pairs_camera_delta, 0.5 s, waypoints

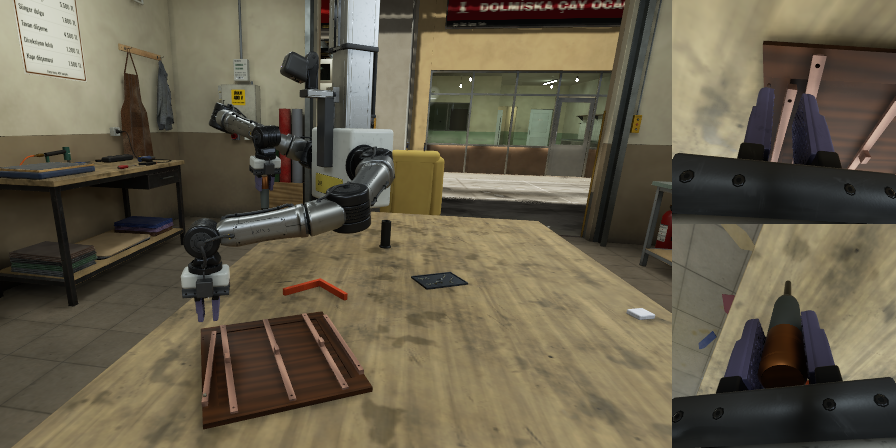R -251 -133 1347, -12 90 42, 87 -11 48, 30. L -282 197 855, -2 97 24, 98 -4 21, 20. Base. Camera 1235, 2 -97 -25

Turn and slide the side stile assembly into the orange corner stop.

R: position x=+0 y=-1 z=+0 grip=-30 | L: position x=+19 y=+39 z=-35 rotation rx=+0.1 ry=-0.8 rz=-0.2 | base forward=+0 left=+0 turn_left=+0.0
